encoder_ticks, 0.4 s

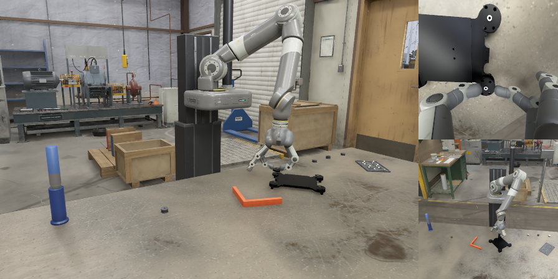R joints -50 53 -41 129 69 37 73, 438 76 34, -2 -2 -100, -73 -68 2, 23, tips 0 -24 158, 30 105 171, 0 22 159, -30 106 171. Torso joints 808. Base. Camera 1325 -763 426, -84 49 -22, 50 86 0
1478,2655,1587,3511,2832,2466,2884,23,0,-24,158,30,105,171,0,22,159,-30,106,171,808,0,0,2048

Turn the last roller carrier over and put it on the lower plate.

1494,2669,1606,3507,2873,2452,2854,8,0,-22,158,30,105,171,0,18,158,-30,106,171,808,0,0,2048
